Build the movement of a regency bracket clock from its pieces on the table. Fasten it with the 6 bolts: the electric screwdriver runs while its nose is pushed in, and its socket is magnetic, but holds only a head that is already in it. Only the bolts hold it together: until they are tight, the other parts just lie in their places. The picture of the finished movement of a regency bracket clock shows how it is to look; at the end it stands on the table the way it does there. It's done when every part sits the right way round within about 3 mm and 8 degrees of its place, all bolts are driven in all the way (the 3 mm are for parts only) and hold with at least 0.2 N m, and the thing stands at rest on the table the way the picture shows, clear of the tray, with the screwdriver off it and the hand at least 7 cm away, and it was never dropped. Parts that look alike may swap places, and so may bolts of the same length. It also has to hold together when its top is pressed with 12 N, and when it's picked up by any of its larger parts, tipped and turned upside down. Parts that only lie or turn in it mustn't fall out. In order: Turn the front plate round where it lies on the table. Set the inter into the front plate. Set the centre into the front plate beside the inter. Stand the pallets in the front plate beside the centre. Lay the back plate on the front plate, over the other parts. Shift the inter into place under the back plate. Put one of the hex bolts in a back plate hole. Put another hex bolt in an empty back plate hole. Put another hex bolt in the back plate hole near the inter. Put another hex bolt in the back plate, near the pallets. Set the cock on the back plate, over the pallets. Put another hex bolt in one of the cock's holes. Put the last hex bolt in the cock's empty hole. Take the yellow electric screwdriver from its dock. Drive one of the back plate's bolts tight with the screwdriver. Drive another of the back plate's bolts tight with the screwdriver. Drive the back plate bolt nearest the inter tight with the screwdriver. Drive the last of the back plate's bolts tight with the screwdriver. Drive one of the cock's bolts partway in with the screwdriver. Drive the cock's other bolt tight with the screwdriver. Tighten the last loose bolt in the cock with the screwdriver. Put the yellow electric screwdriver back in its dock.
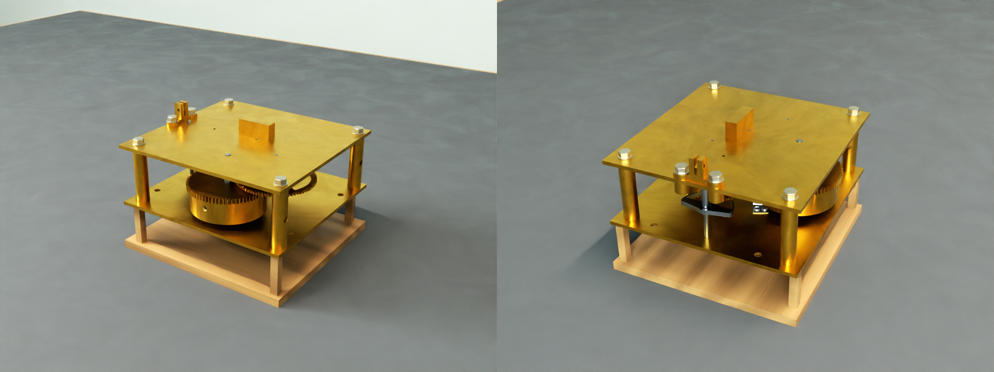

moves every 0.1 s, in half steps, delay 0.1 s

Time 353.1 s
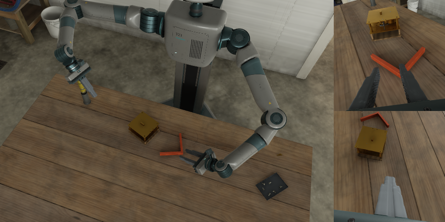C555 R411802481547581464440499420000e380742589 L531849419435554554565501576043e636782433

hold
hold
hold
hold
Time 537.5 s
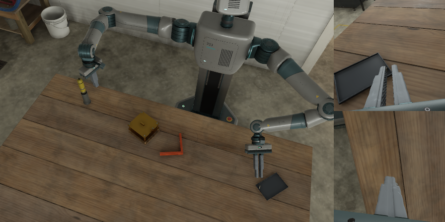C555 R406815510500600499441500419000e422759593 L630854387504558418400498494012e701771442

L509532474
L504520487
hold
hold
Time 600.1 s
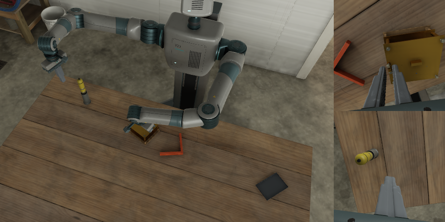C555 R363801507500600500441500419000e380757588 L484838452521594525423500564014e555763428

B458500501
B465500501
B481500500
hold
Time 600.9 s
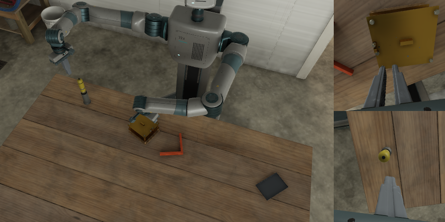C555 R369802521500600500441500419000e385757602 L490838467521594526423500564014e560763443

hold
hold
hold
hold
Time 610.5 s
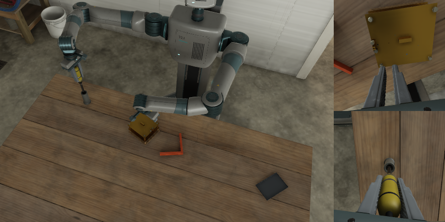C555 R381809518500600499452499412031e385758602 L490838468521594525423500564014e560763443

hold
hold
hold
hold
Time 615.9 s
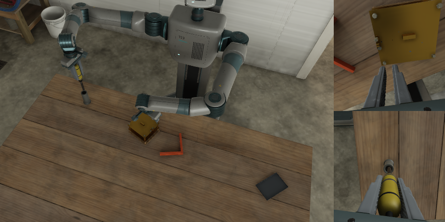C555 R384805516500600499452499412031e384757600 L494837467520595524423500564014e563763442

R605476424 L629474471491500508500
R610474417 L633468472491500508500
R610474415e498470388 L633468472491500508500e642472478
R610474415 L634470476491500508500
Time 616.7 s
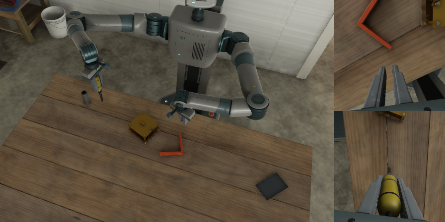C555 R417798490499600500452499412031e384749568 L534828459511598514423499564014e608755435

R620480417 L635462473491500506500
R618484418 L635464471491500506500
R619496420 L637470473491500508500
R617506420e555484375 L639472473491500506500
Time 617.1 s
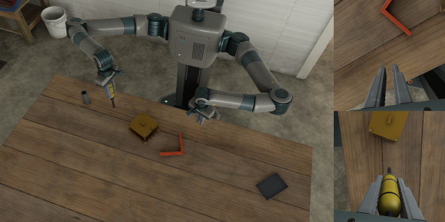C555 R436795477499600500452500412031e389744548 L555822454507599508423500564014e632750439

R604522429 L639474473491500508500e655498571
R586532440 L637474471491500506500
R555538461 L628476475491500506500
R531538480 L615478482491500506500
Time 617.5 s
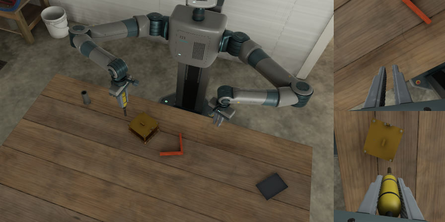C555 R452799465499600500452500412031e397741530 L577818449502600503423499564014e658750450

R513526493 L595480485
L575482487
R500502502 L549486492498500500500
hold
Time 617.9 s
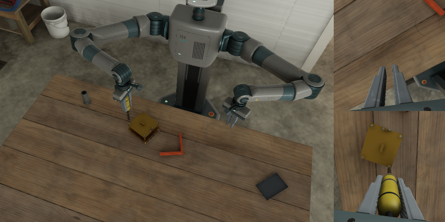C555 R455803463500600499452499412031e398743526 L593816446499600500423499564014e675751462

hold
hold
L500498502
hold
hold
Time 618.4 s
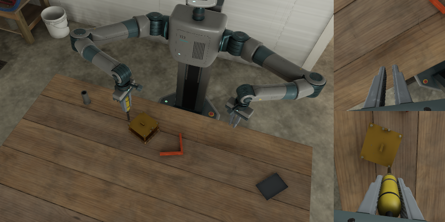C555 R455803463500600500452499412031e398743526 L595815446499600500423500564014e678751465

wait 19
R499506504
R497520505
R497536505
R497546505
R497546507
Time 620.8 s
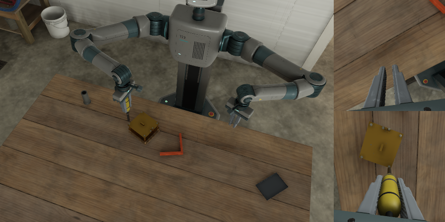C555 R454806463500600500452499412031e398745526 L595815446499600500423500564014e678751465

R497542507
R497528507500502500500
R497518505
hold
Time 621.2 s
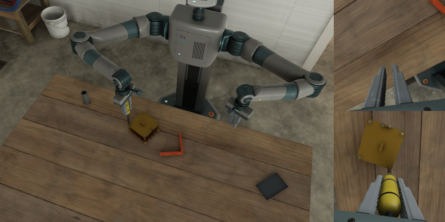C555 R454814464500600500452499412031e397749527 L595815446499600500423500564014e678751465

R498504502
R500504502
R501506504
R501510504
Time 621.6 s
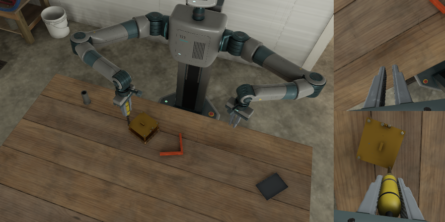C555 R454815464500600500451500413031e397750527 L595815446499600500423500564014e678751465

R501514504
R500514502
R498514502
R496514501
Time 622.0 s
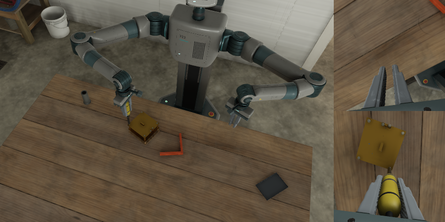C555 R454816464500600500451500413031e397750527 L595815446499600500423500564014e678751465

R494516503
hold
R497516505
hold
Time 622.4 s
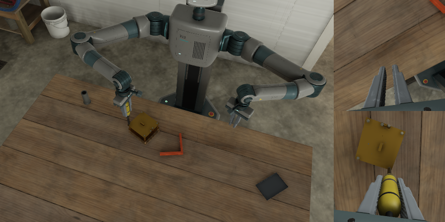C555 R454816464500600499451499413031e397751527 L595815446499600500423500564014e678751464

R496516501
R499516506
hold
hold
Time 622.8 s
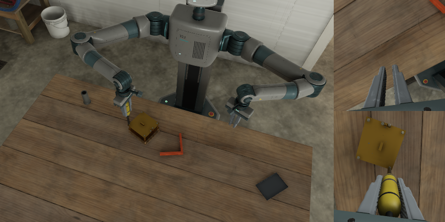C555 R454816464499600500451500413031e397751526 L595815446499600500423500564014e678751464

hold
R496512503
R496510503
R498512502
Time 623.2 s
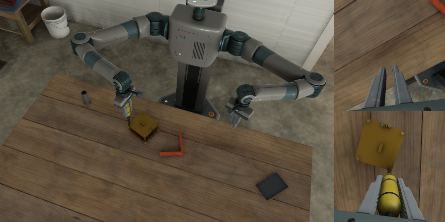C555 R454817464500600499451499413031e397751527 L595815446499600500423500564014e678751464

R499512504
hold
R499514504
hold
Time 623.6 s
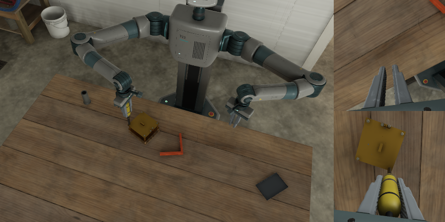C555 R454817464500600499451499413031e397751527 L595815446499600500423500564014e678751465

R497514505
hold
R497514505
hold
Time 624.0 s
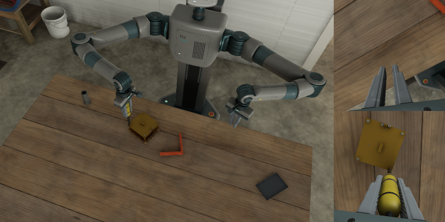C555 R454817464500600499451499413031e397751527 L595815446499600500423500564014e678751465

hold
hold
R496512503
hold
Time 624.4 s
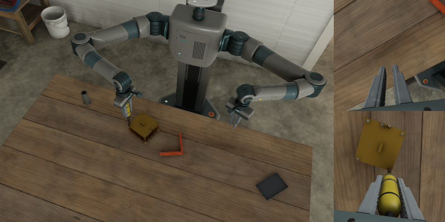C555 R454818464500600499451499413031e397752527 L595815446499600500423500564014e678751464

hold
hold
hold
hold
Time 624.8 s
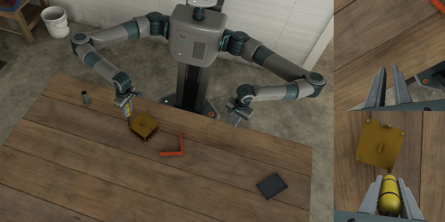C555 R454818464500600499451500413031e397752527 L595815446499600500423500564014e678751465

hold
hold
hold
hold
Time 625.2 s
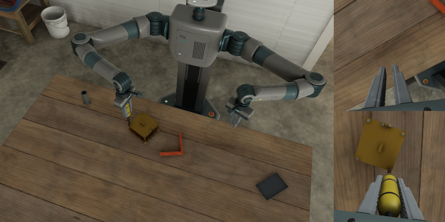C555 R454818464500600499452500412031e397752527 L595815446499600500423500564014e678751465

hold
hold
hold
hold
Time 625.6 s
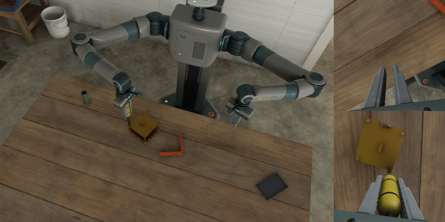C555 R454818464500600499451500413031e397752527 L595815446499600500423500564014e678751465

hold
hold
hold
hold
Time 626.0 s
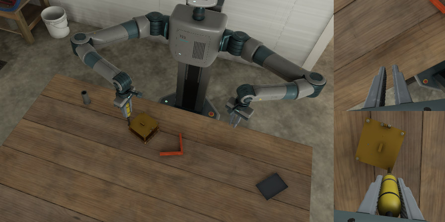C555 R454818464500600499451500413031e397752527 L595815446499600500423500564014e678751465

hold
hold
hold
hold
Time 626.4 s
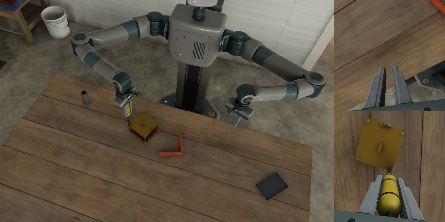C555 R454818464500600499451500413031e397752527 L595815446499600500423500564014e678751465

hold
R498504502
R498492502
R498482502
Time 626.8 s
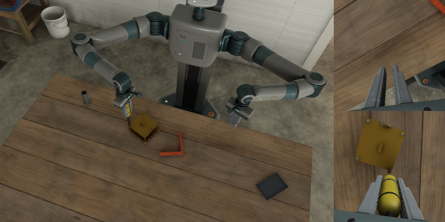C555 R454818464500600499451500413031e397752527 L595815446499600500423500564014e678751465

R498476502
R498476502
hold
hold
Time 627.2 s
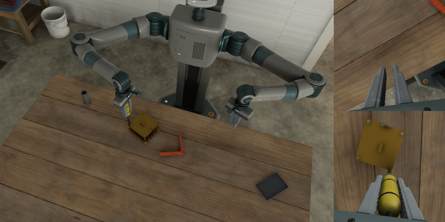C555 R454816463500600500451500413031e397751527 L595815446499600500423500564014e678751465

hold
hold
hold
hold
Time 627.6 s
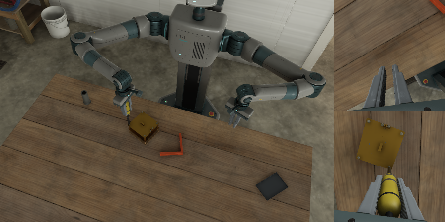C555 R454814463499600500451500413031e397750526 L595815446499600500423500564014e678751465

hold
hold
hold
hold
R509494502
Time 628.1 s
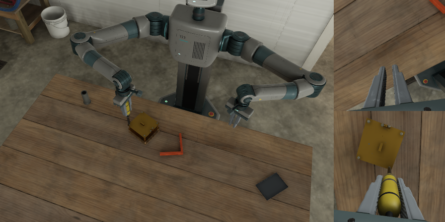C555 R454814463500600500451500413031e397750526 L595815446499600500423500564014e678751465

R525488505
R552478506e520482469
R581464507
R603454506
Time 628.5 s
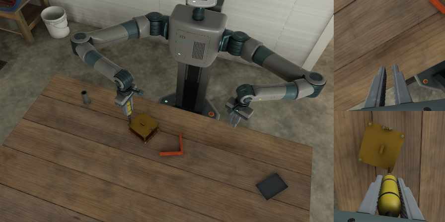C555 R457813464500600500451500413031e398749525 L595815446499600500423500564014e678751465

R618446507
R622446509
R620450509502498500500e569458425
R612458509
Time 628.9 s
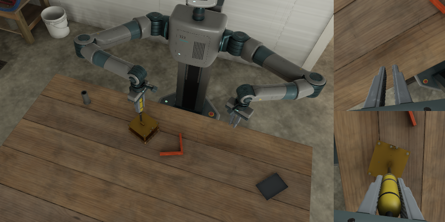C555 R474806464499600500451499413031e406743514 L595815446499600500423500564014e678751465

R595472508
R573490508
R546506507
R524514508
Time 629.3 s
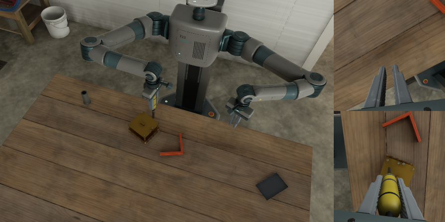C555 R491801465499600501452500412031e417738504 L595815446499600500423500564014e678751465

R509512506
hold
hold
hold
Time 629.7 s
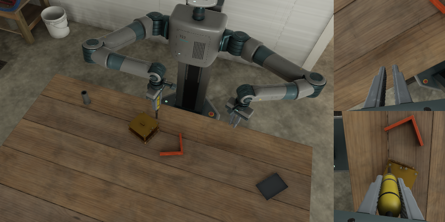C555 R494803466499600501452500412031e418739502 L595815446499600500423500564014e678751465

hold
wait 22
R500506502
R500518502
R502534502
